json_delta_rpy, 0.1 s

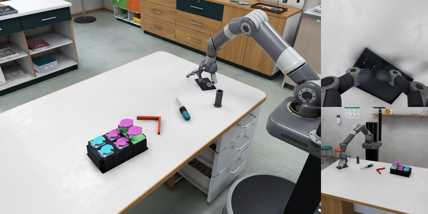R 690 -153 23, 8 4 -100, 100 -3 8, 6, tips 0 -16 158, 30 124 157, 0 13 160, -30 124 157. Base. Camera -129 1197 915, 55 -61 -57, -74 -67 1

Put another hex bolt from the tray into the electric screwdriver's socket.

{"arm": {"position": {"x": 0.2, "y": 0.3, "z": -3.9}, "rotation": {"roll": 0.0, "pitch": 0.0, "yaw": -0.4}, "grip": 0.03}}
